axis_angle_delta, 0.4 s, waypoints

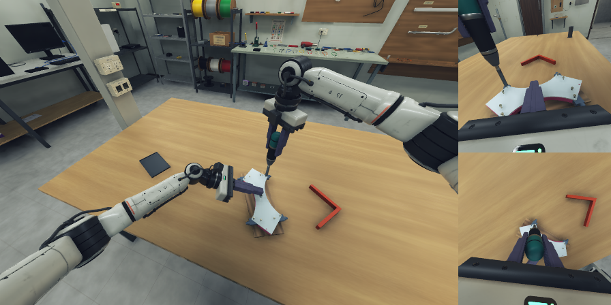R 562 -163 200, 0 0 -100, -86 -50 0, 36. L 471 -116 62, -3 -93 -38, -100 3 1, 0. Base. Head 0 44. Camera 152 0 575, 72 0 -69, 0 -100 0

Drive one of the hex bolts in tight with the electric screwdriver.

right position: 0.0 0.0 0.0; rotation: -1.00 -0.05 0.00 0.3; gripper: 0.0
base: 0.0 0.0 0.0
